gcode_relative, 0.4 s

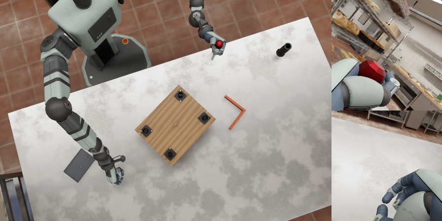R 624 -454 74, 41 26 -87, 50 -87 -2, 0, tips 14 31 91, 16 48 91, 6 36 62, -8 34 55. L 604 195 373, 57 -82 9, -82 -57 -8, 0, tips 30 -55 85, 16 -29 60, 4 -28 60, -8 -25 56. Base. Camera 704 -225 1418, -10 11 -99, 75 66 0

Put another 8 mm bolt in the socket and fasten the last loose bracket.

T1 G91 G1 X-0.1 Y-0.9 Z-0.4
T2 G91 G1 X-0.4 Y-1.8 Z0.5
T2 M100 (thumb) 1.1 0.7 0.5
M100 (base) 3.5 12.8 -2.7
